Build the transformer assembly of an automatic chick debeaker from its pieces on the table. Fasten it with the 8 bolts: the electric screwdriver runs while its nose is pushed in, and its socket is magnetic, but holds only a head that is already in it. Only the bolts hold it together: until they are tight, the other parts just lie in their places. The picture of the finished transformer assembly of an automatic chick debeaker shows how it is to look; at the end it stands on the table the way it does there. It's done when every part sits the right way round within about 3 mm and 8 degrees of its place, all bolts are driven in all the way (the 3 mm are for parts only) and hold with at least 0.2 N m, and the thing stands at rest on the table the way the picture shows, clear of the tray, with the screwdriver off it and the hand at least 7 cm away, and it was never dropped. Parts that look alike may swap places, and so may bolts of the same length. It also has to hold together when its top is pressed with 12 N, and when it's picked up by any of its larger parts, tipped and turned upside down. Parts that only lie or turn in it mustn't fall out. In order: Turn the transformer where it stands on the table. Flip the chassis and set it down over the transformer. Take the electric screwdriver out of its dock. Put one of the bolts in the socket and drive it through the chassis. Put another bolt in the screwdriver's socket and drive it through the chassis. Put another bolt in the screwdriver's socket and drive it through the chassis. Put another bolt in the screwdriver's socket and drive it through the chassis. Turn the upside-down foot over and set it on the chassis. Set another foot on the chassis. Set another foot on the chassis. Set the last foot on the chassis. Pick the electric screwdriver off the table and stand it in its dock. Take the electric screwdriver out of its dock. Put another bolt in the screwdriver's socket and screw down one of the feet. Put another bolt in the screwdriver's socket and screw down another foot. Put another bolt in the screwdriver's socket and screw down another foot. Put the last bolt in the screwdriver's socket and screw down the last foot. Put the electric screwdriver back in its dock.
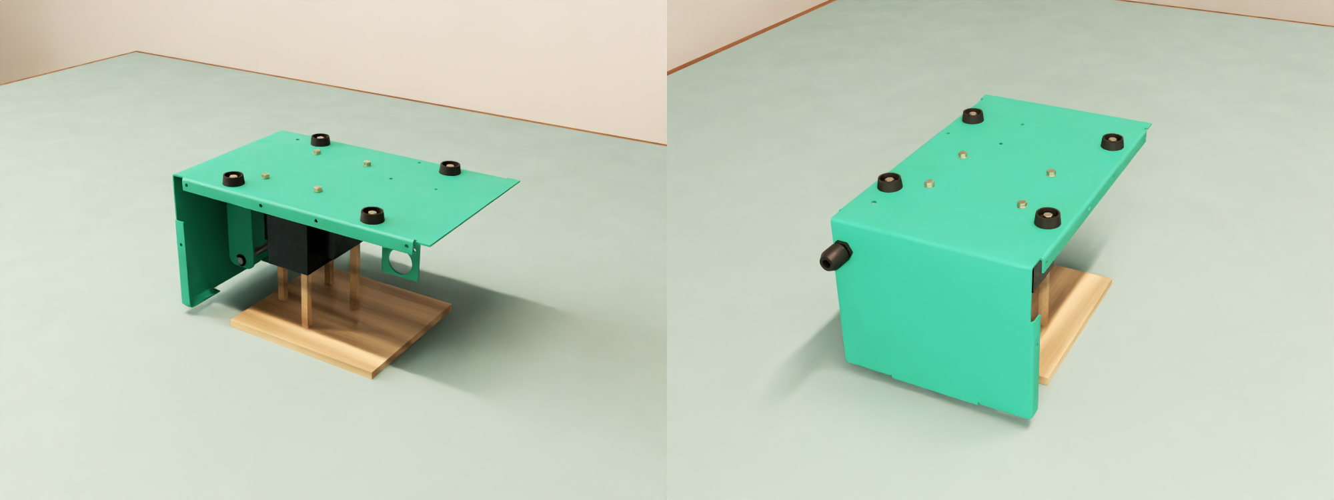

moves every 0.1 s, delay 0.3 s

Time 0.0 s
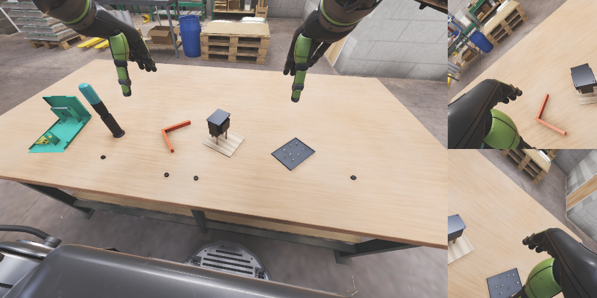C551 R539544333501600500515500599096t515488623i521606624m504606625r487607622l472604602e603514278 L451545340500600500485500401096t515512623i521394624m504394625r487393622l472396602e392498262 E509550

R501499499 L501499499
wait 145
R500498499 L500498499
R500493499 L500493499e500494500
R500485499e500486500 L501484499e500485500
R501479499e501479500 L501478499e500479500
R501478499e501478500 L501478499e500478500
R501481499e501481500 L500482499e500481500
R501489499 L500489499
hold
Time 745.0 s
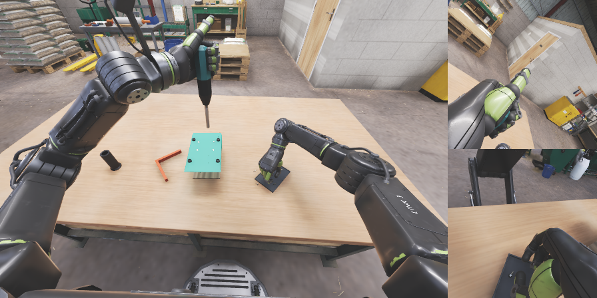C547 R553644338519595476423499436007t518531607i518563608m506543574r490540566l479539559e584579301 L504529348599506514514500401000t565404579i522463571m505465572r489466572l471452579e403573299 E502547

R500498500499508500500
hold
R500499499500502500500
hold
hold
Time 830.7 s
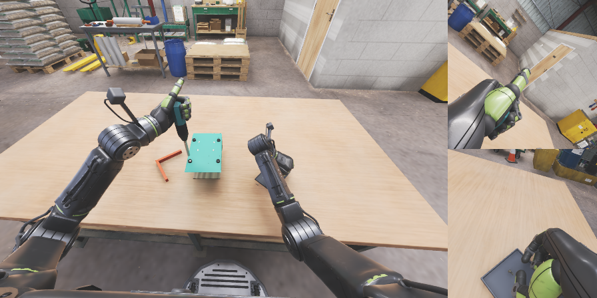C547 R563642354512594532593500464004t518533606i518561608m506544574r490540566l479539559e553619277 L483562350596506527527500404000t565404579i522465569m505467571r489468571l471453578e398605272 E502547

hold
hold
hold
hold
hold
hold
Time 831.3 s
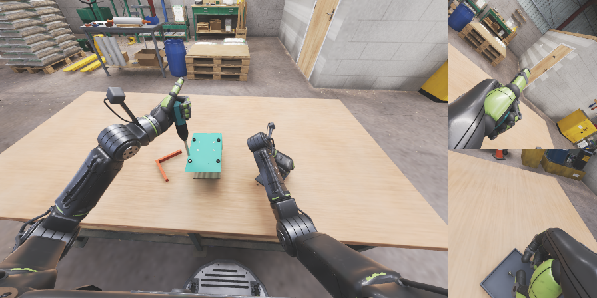C547 R564643354515594530590500457004t518533606i518561608m506544574r490540566l479539559e550617279 L483562350596506527527500404000t565404579i522465569m505467571r489468571l471453578e398605272 E502547

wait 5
R501502500
R501505501e503498502
R501508501
R502510501e506499502
R501513500500501500500e509499502
R502512501
R501510501e505499501
R500506500
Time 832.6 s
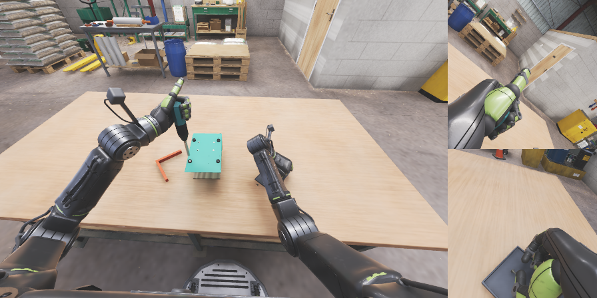C547 R564647355515594530590500457004t518533606i518561608m506544574r490540566l479539559e552617279 L483562350596506527527500404000t565404579i522465569m505467571r489468571l471453578e398605272 E502547

R501503499
R501501499
hold
hold
hold
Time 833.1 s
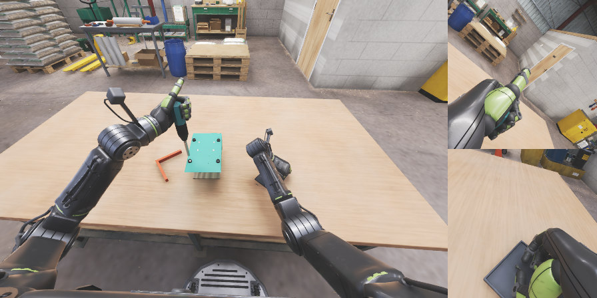C547 R564652355515594530590499456004t518533606i518561608m506544574r490540566l479539559e554617279 L483562350596506527527500404000t565404579i522465569m505467571r489468571l471453578e398605272 E502547

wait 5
R501500499
hold
R501501499
R501503499
R501504499
R500504499
hold
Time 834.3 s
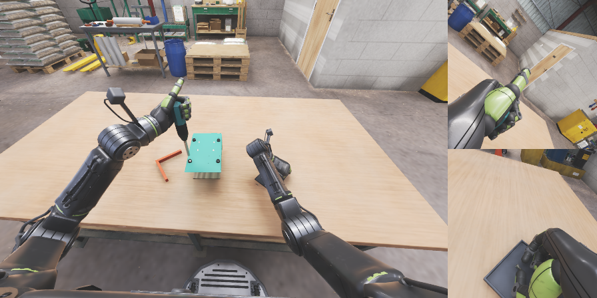C547 R564653355515594530590499456004t518533606i518561608m506544574r490540566l479539559e554617279 L483562350596506527527500404000t565404579i522465569m505467571r489468571l471453578e398605272 E502547

R501502499t500504501i501496501
hold
R501501499i500495500
Ri500495500
R501501498t499501500i500495500
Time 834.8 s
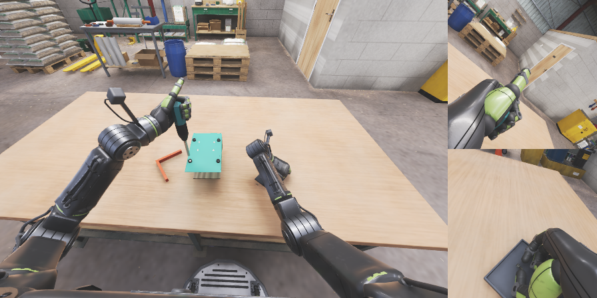C547 R564653356516594530590500456003t518534606i518560608m506544574r490540566l479539559e554617280 L483562350596506527527500404000t565404579i522465569m505467571r489468571l471453578e398605272 E502547

Rt499501500i500495500
R501500498t499502500
Rt499503500i500498500
Rt500504500
R501501499t500500499i500498499
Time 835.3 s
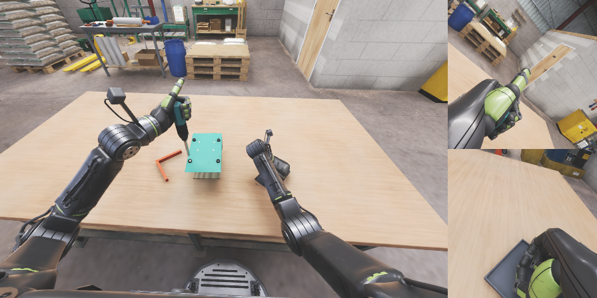C547 R564653356515594530590500456000t518538606i519553608m506544574r490540566l479539559e554617279 L483562350596506527527500404000t565404579i522465569m505467571r489468571l471453578e398605272 E502547

Rt501502498i501496497m500500498r500501498l500500498
Ri501495497m500500497r500500497
Rt500503499m500500497l501500497
Rm500500497r500500497
R500500499m500500497r500500497l501501498
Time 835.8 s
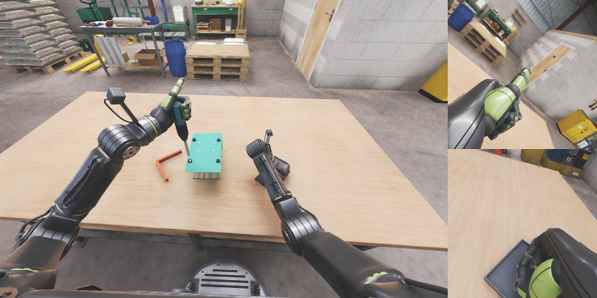C547 R564653356515594530590499456000t518539606i519552608m506544574r490540566l479539559e554617279 L483562350596506527527500404000t565404579i522465569m505467571r489468571l471453578e398605272 E502547

Rm500500497l500500498
Rm500500497r500500497l500500498
Rm500500497l500500498e469503492
Ri501496498m500500497r499501497l500501498
R500500497t500502499i500498499
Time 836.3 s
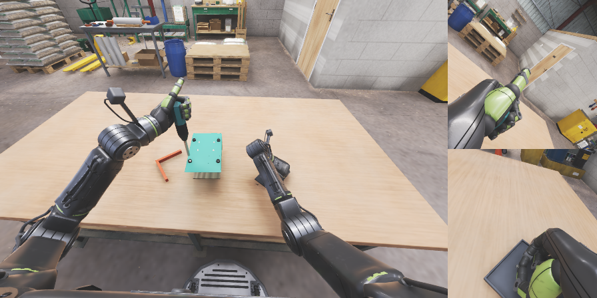C547 R564653356515594530590499456000t518539606i519551608m507544569r491540561l479540555e554617279 L483562350596506527527500404000t565404579i522465569m505467571r489468571l471453578e398605272 E502547

R502499498r499502499l500501500e506500501
R501497499m500500501r500501501
R501494499l500500501e507498502
R500490499m500500502
R501487499e507498504
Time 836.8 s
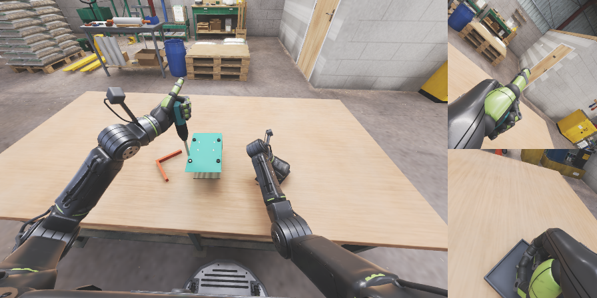C547 R564653356515594530590500456000t518538606i519551608m507544565r490541558l479541553e547618278 L483562350596506527527500404000t565404579i522465569m505467571r489468571l471453578e399605272 E502547

R500487499
R501489499e508498504
R501492499
R502493499e507497503
hold
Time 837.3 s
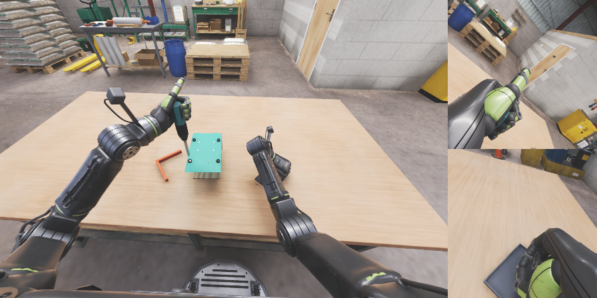C547 R564648355515594530590499456000t518538606i519551608m507544567r490542559l478541553e550617279 L483562350596506527527500404000t565404579i522465569m505467571r489468571l471453578e398605272 E502547

hold
hold
hold
hold
hold
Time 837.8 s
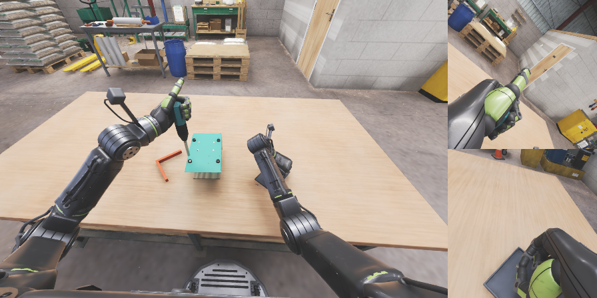C547 R564646355515594530590499456000t518538606i519551608m507544567r490542559l478541553e553617280 L483562350596506527527500404000t565404579i522465569m505467571r489468571l471453578e398605272 E502547

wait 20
R500498499501498500500
R499497499501495500500
R498495498501492500500
R498493497501489500500
R497492497502485500500
R496491497502483500500
R496491497502482500500
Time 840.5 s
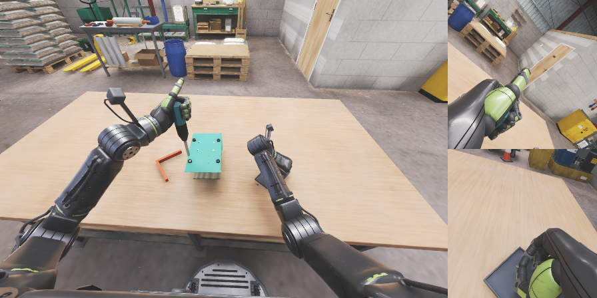C547 R563645355513594532593500464000t518538606i519551608m507544567r490542559l478541553e554618278 L483562350596506527527500404000t565404579i522465569m505467571r489468571l471453578e398605272 E502547

R496491498502482500500
R496490498502482500500
R494490497502482500500e518504490
R495490497503482501500
R496490498503482501500
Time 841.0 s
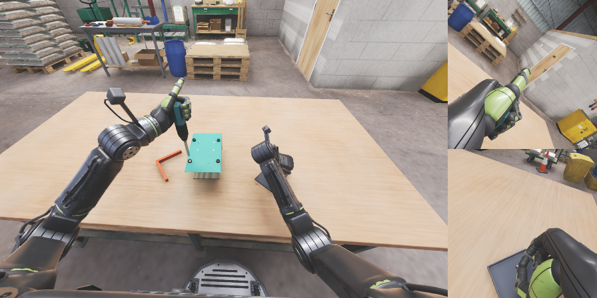C547 R560640355501593538600500496000t518538606i519551608m507544567r490542559l478541553e561622271 L483562350596506527527500404000t565404579i522465569m505467571r489468571l471453578e398605272 E502547

R495490498503482501500
R494490497504482502500
R495490497505483503500
R495490497505483503500
R495490498505482503500
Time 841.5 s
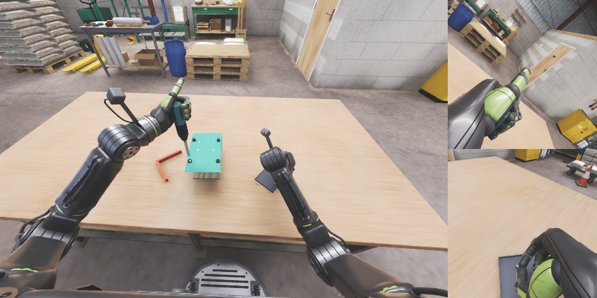C547 R556635354487590541595501530000t518538606i519551608m507544567r490542559l478541553e570624265 L483562350596506527527500404000t565404579i522465569m505467571r489468571l471453578e398605272 E502547

R495490498505482503500e522497489
R494490497505483503500
R494490497505484504500
R494490498506483505500
R494490498506483506500
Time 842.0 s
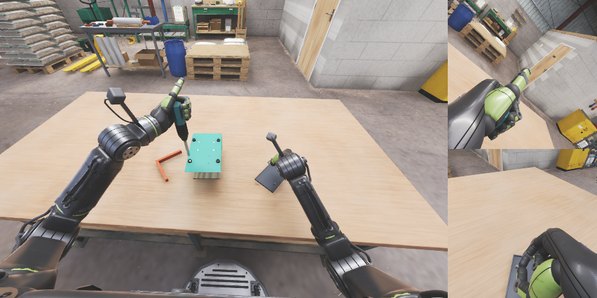C547 R552630353468586541580501560000t518538606i519551608m507544567r490542559l478541553e580624259 L483562350596506527527500404000t565404579i522465569m505467571r489468571l471453578e398605272 E502547

R494490498506484507500
R493490498505485508500
R493491498505485509500
R493491498505485509500
R493491498505485509500
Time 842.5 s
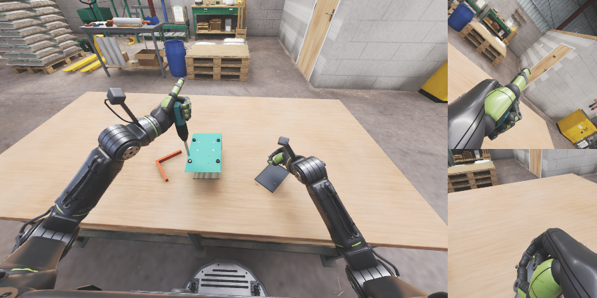C547 R548625352448577536558501581000t518538606i519551608m507544567r490542559l478541553e590622253 L483562350596506527527500404000t565404579i522465569m505467571r489468571l471453578e398605272 E502547

R493491497505485510500i501497498
R493492497505486511500
R492492497504487512500
R492492498503488514500 L504495498
R491492498503489514500e509493502 L508491499
